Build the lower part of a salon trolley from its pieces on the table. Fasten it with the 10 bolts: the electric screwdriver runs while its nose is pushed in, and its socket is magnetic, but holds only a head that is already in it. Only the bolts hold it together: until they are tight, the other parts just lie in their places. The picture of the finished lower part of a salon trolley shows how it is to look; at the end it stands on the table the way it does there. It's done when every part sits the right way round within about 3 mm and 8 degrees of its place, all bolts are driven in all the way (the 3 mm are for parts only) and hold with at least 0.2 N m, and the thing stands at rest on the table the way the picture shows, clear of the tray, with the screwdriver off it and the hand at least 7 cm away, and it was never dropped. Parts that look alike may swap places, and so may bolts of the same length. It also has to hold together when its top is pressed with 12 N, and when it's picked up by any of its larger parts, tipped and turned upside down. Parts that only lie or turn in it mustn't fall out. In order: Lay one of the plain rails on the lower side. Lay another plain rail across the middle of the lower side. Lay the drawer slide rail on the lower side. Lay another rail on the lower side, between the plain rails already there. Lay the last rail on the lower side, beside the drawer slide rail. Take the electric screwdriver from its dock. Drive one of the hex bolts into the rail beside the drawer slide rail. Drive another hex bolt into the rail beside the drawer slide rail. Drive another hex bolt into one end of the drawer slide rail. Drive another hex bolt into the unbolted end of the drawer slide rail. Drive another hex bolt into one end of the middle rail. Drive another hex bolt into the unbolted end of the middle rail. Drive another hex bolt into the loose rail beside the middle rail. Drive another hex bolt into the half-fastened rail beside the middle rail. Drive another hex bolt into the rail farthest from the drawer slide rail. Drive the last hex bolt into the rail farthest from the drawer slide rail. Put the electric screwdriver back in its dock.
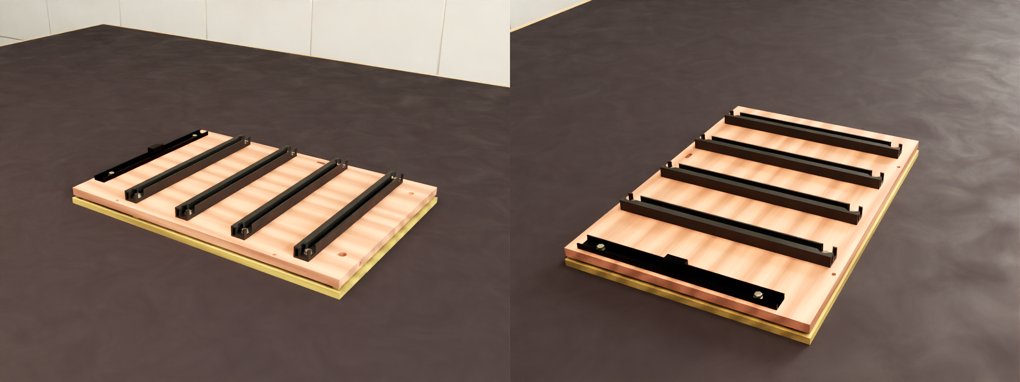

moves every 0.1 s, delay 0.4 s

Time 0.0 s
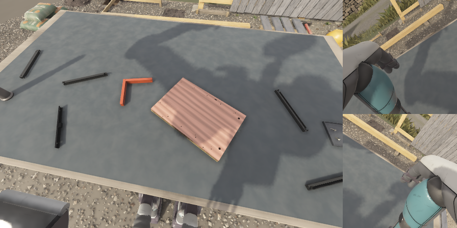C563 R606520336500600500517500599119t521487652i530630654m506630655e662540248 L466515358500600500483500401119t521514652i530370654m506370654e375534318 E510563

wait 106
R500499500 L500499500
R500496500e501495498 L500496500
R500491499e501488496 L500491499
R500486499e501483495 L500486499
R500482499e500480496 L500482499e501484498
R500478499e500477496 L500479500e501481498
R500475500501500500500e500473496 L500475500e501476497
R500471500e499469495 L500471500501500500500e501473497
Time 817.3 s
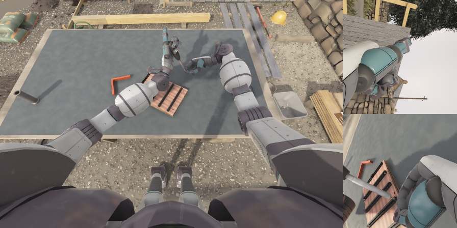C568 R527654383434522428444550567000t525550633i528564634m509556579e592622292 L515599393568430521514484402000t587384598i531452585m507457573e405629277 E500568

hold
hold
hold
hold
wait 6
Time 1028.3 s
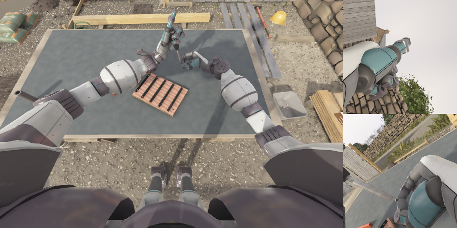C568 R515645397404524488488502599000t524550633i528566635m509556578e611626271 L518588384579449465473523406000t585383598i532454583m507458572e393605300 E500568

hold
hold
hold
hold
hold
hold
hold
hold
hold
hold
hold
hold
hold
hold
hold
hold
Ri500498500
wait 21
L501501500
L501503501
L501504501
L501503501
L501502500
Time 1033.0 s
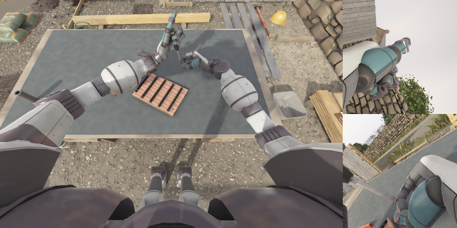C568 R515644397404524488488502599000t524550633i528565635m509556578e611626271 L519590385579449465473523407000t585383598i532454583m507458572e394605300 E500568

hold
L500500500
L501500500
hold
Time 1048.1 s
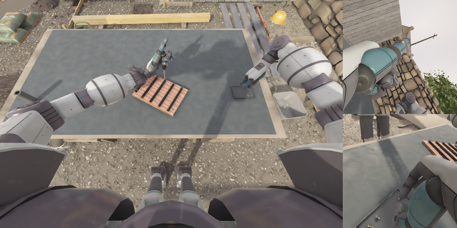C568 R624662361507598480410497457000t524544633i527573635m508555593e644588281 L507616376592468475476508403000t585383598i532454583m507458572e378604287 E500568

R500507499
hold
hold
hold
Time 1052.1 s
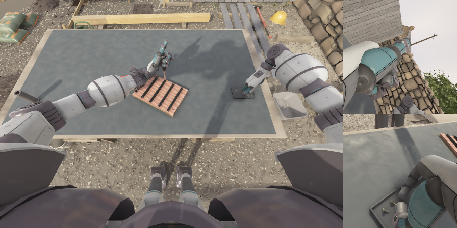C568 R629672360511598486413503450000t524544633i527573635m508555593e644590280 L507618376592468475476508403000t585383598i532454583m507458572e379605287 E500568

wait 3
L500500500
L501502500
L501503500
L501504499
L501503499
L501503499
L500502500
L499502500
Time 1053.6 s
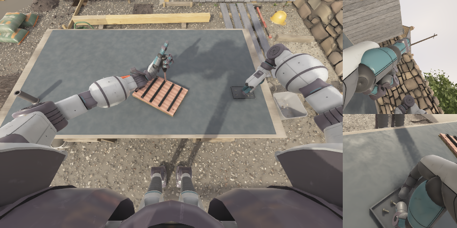C568 R629672360511598486413503450000t524544633i527573635m508555593e644590280 L508621376592468475476508403000t585383598i532454583m507458572e380606288 E500568

hold
hold
hold
hold
hold
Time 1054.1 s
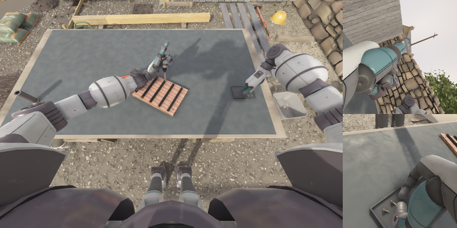C568 R629672360511598486413503450000t524544633i527573635m508555593e644590280 L508620376592468475476507403000t585383598i532454583m507458572e380605287 E500568

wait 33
L500500499
hold
L499500499
hold
L500499499
hold
L500499501
L499499502
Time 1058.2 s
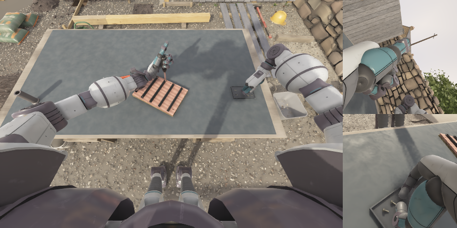C568 R629672360511598486413503450000t524544633i527573635m508555593e644590280 L507621376592468475476508403000t585383598i532454583m507458572e380606287 E500568

L499500502
L499500502
hold
L500499499
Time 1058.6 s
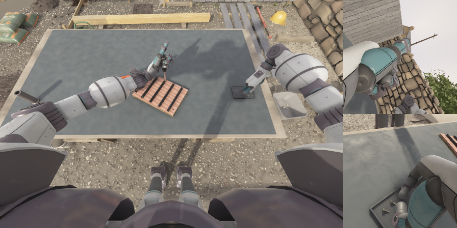C568 R629672360511598486413503450000t524544633i527573635m508555593e644590280 L507620376592468475476508403000t585383598i532454583m507458572e380605287 E500568

L500499497
hold
L499500499
hold
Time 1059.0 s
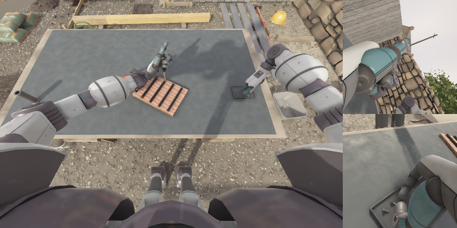C568 R629672360511598486413503450000t524544633i527573635m508555593e644590280 L507621376592468475476508403000t585383598i532454583m507458572e380605287 E500568

L500501501
L501501501
hold
L501502500
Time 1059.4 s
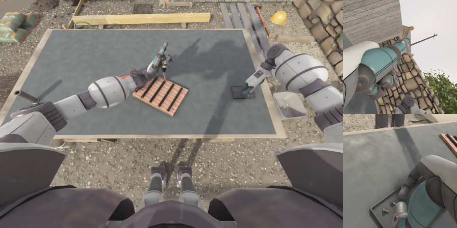C568 R629672360511598486413503450000t524544633i527573635m508555593e644590280 L507621376592468475476508403000t585383598i532454583m507458572e379605287 E500568

L500500500
hold
hold
hold
hold
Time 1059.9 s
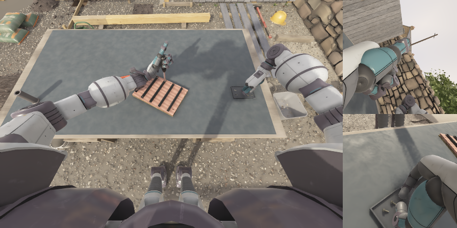C568 R629672360511598486413503450000t524544633i527573635m508555593e644590280 L507621376592469475476508403000t585383598i532454583m507458572e379605288 E500568

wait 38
L499500500
L499499500
L500498500
hold
L502499500
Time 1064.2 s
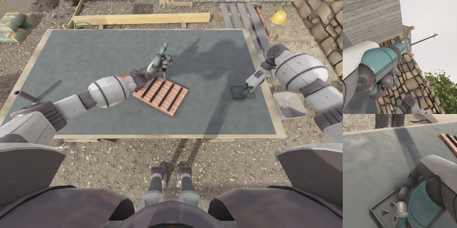C568 R629672360511598486413503450000t524544633i527573635m508555593e644590280 L507621376592469475476507403000t585383598i532454583m507458572e379605287 E500568

L502500500
hold
L501500500
L501501501
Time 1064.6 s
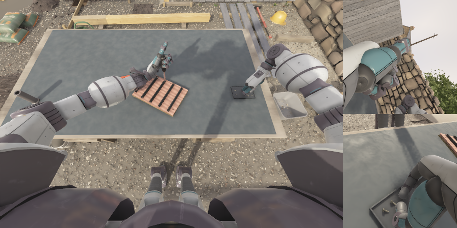C568 R629672360511598486413503450000t524544633i527573635m508555593e644590280 L507620376592468475476507403000t585383598i532454583m507458572e379605287 E500568

hold
L499500500
hold
L499500499
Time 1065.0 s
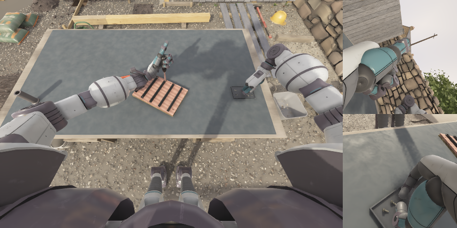C568 R629672360511598486413503450000t524544633i527573635m508555593e644590280 L508620376592468475476508403000t585383598i532454583m507458572e380606288 E500568

L499500499
hold
L500500501
L501500503
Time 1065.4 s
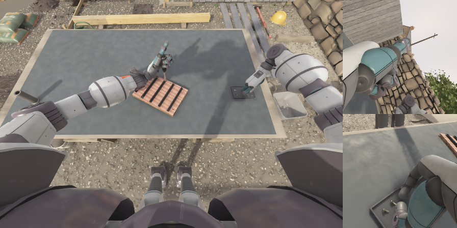C568 R629672360511598486413503450000t524544633i527573635m508555593e644590280 L507621376592469475476507403000t585383598i532454583m507458572e380605288 E500568

hold
L500500502
L499500500
L499499498
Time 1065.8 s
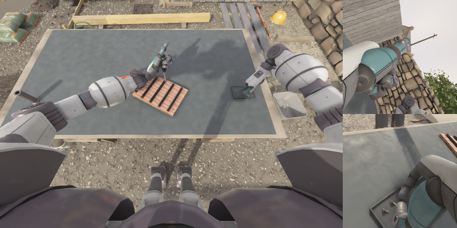C568 R629672360511598486413503450000t524544633i527573635m508555593e644590280 L507621376591468475476508403000t585382598i532454583m507458572e380606288 E500568

L499499497
L499499498501500501500
L499500500
L499500502
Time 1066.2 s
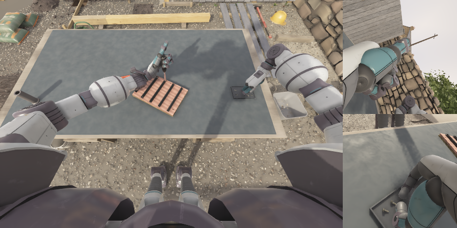C568 R629672360511598486413503450000t524544633i527573635m508555593e644590280 L507621377592468475476507403000t585382598i532454583m507458572e380606288 E500568

hold
L501500500
L502501499
L502501499
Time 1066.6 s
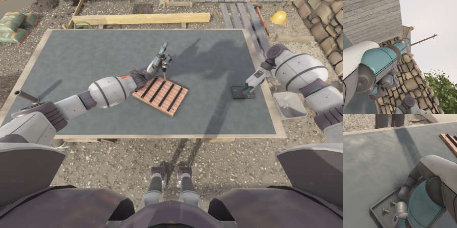C568 R629672360511598486413503450000t524544633i527573635m508555593e644590280 L507621376592468475477508403000t585382598i532454583m507458572e380606287 E500568

L501502500
L501502500
L500502499
L500502499
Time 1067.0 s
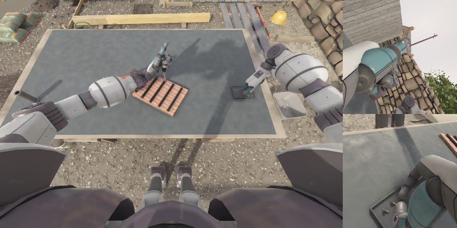C568 R629672360511598486413503450000t524544633i527573635m508555593e644590280 L507621376592468475477507403000t585382598i532454583m507458572e380606287 E500568

hold
L500500500
hold
hold
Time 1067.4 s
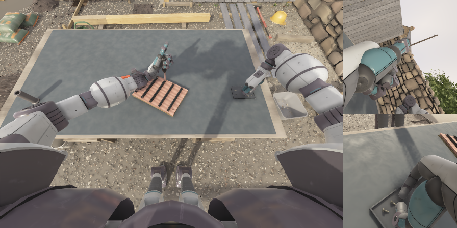C568 R629672360511598486413503450000t524544633i527573635m508555593e644590280 L508622376592468475477507403000t585382598i532454583m507458572e380606287 E500568

hold
hold
hold
hold
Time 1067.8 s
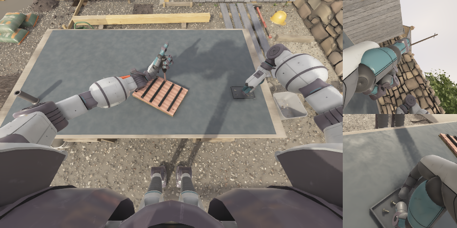C568 R629672360511598486413503450000t524544633i527573635m508555593e644590280 L508622376592469475476508403000t585382598i532454583m507458572e380606287 E500568

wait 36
L500501501
L500502501
L501503500
L501504500
hold
L500503500
L500503500
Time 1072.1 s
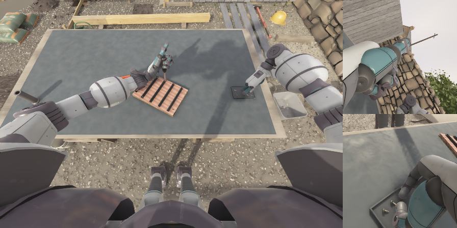C568 R629672360511598486413503450000t524544633i527573635m508555593e644590280 L508622376592469475477508403000t585382598i532454583m507458572e381606288 E500568

L500504500
hold
hold
hold
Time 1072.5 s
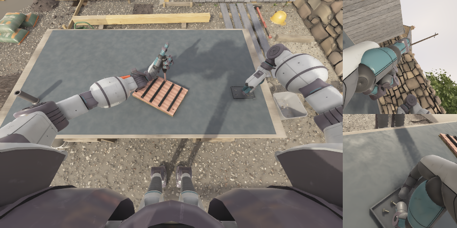C568 R629672360511598486413503450000t524544633i527573635m508555593e644590280 L508623376592470475477508403000t585382598i532454583m507458572e381606288 E500568

hold
hold
hold
L499503501
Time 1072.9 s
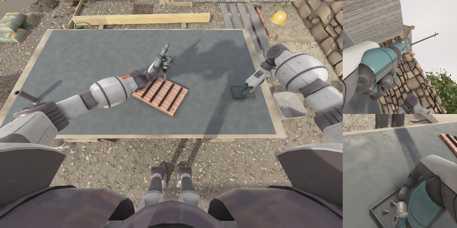C568 R629672360511598486413503450000t524544633i527573635m508555593e644590280 L508623376592470475476508403000t585382598i532454583m507458572e381606288 E500568

L499504501
hold
hold
L500504500
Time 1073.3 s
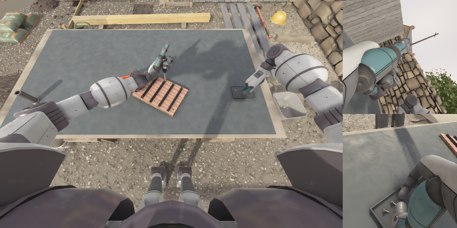C568 R629672360511598486413503450000t524544633i527573635m508555593e644590280 L508623376592470475476508403000t585382598i532454583m507458572e381606288 E500568

hold
hold
hold
L499504501
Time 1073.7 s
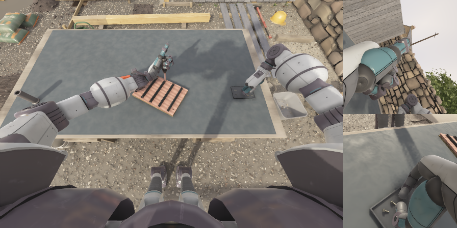C568 R629672360511598486413503450000t524544633i527573635m508555593e644590280 L508623376592470475477508403000t585382598i532454583m507458572e381606288 E500568

hold
hold
L499504500
hold
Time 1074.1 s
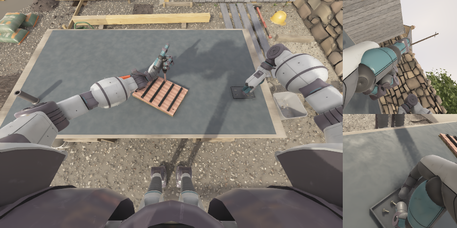C568 R629672360511598486413503450000t524544633i527573635m508555593e644590280 L508624376592470475476508403000t585382598i532454583m507458572e381606288 E500568

hold
hold
L499504501
hold
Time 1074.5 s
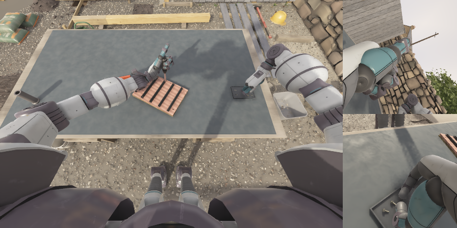C568 R629672360511598486413503450000t524544633i527573635m508555593e644590280 L508624376592470475476508403000t585383598i532454583m507458572e381606288 E500568

hold
L500504500
R500500500500501500500
R501502497500506500500
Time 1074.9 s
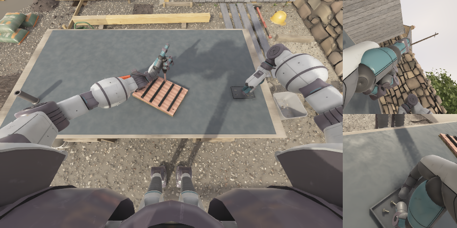C568 R629672360511598486413503450000t524544633i527573635m508555593e644590280 L508624376592470475476508403000t585382598i532454583m507458572e381606288 E500568

R502505494500511500500 L499504501
R502507495
R501507498501503501500
R500508501 L499505500
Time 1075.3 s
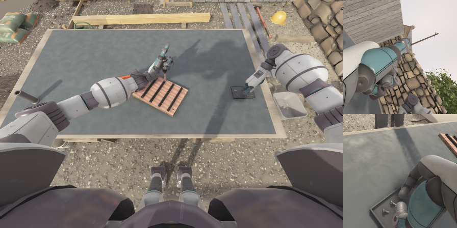C568 R629672360511598486413503451000t524544633i527573635m508555593e644590280 L508624376592470475476508403000t585383598i532454583m507458572e381606288 E500568

R500507501500500500500 L499505501
R500505502
R500504501
hold
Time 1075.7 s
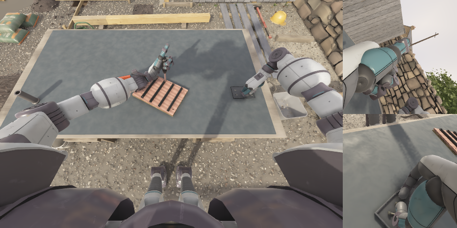C568 R630675358509598485408503460000t524544633i527573635m508555593e645591276 L508624376592470475477508403000t585383598i532454583m507458572e381607288 E500568

R500503500
Ri500500501
Rt500501501i500499501
Rt500504501i500496501
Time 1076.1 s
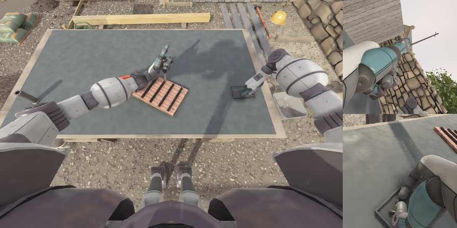C568 R630677358509598485409503460000t524544633i527573635m508555593e645592277 L508625376592470475477508403000t585383598i532454583m507458572e381606288 E500568

R501503500
Rt500504500i501495500
Rt500503500i501495500
Rt500503500
Rt500500501i500501500
Rt500501499i500498499m500500499
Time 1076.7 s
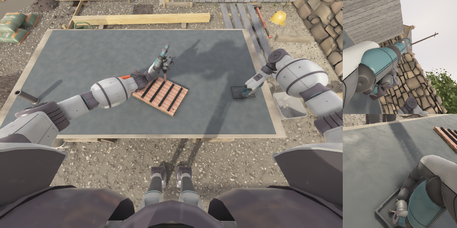C568 R630677358509598485409503460000t524548633i527569635m508555593e645592277 L508625376592470475476508403000t585383598i532454583m507458572e381606288 E500568

Rt500503498i500496498m500499496
hold
Rm500500496
Rm500500496
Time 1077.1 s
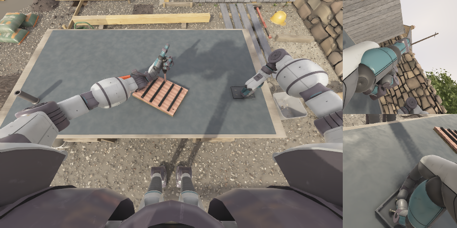C568 R630677358509598485409503460000t524549633i528567635m508555593e645592277 L508625376592470475476508403000t585383598i532454583m507458572e381606288 E500568

Rm500500496
Rm500500496
Rm500500496 L500505501
Rm500500496
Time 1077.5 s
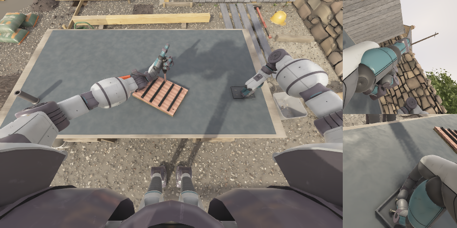C568 R630677358509598485409503460000t524549632i528565635m508554588e645592277 L508624376592470475476508403000t585383598i532454583m507458572e381606288 E500568

Rm500500496
hold
Rm500501498
Rm500502498
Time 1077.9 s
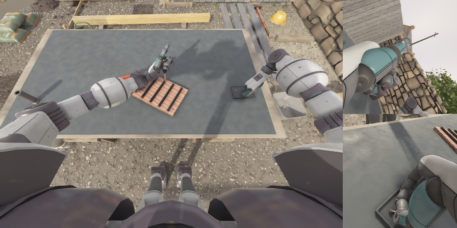C568 R630677358509598485409503460000t524549632i528565635m509554583e645592277 L508625376592470475476508403000t585383598i532454583m507458572e381607288 E500568

hold
hold
hold
hold
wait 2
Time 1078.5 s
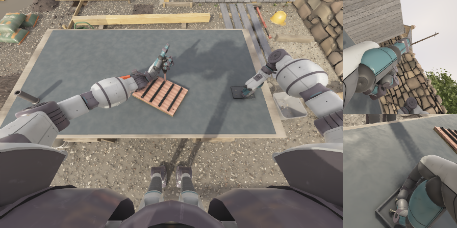C568 R630677358509598485409503460000t524549632i528565635m509556578e645592277 L508625376592471475476508403000t585383598i532454583m507458572e381606288 E500568

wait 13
L499504500
R500501501 L499502500
R499500501 L498501501500499498500
R499499500 L498501502500497498500
R499497500 L498501503499496499500
R500496500 L499500503499496499500
R500497500 L498499503500496499500
R500498500 L499500502500497499500
R500497500 L500499501500497499500
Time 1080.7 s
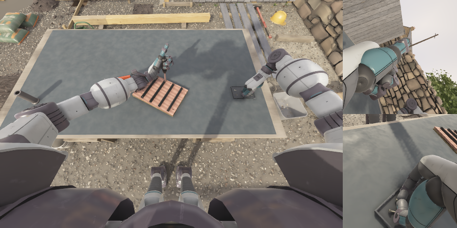C568 R630676358510598485409503460000t524549632i528565635m509556578e645591276 L508624376593470478479508403000t585383598i532454583m507458573e381608286 E500568

R501497500 L501499500501496500500
R500498499 L502499500
R500498499 L502498501500498501500
R500499500 L501498502
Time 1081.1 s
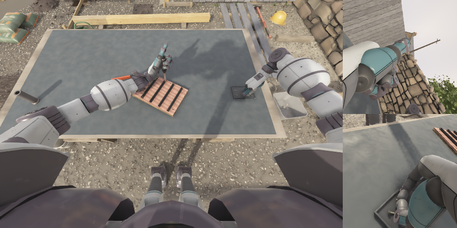C568 R630675358510598485409503460000t524549632i528565635m509556578e645591276 L508623378593469482484507402000t585382598i532454583m507458572e381609284 E500568

L500498501500500501500
L500498499501502501500
L500499498501503501500
L500500498
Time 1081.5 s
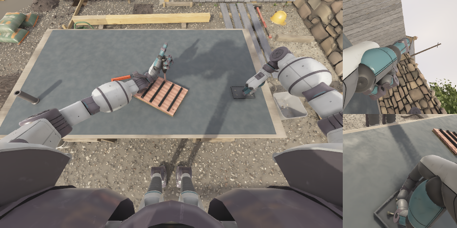C568 R630673358510598485409503460000t524549632i528565635m509556578e646590276 L508623378594468486488507401000t585382598i532454583m507458572e382612282 E500568

R500501499
L500501499
hold
hold
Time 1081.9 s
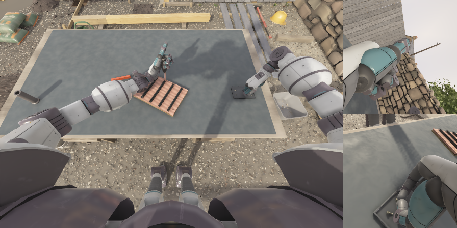C568 R630673358510598485409503460000t524549632i528565635m509556578e646590276 L508622378593468484486508401000t585382598i532454583m507458572e382611283 E500568

hold
hold
hold
hold
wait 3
